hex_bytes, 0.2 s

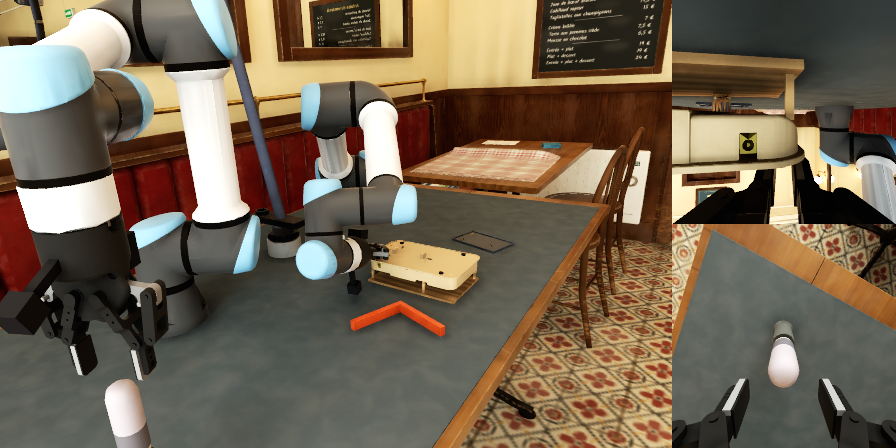R -246 263 402, 0 100 1, -98 -1 19, 61. L 70 415 1040, 47 27 84, -87 0 49, 14. Camera 1257, -2 32 95, 100 6 0

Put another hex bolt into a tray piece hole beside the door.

800800800800800800484800800800800800800C15
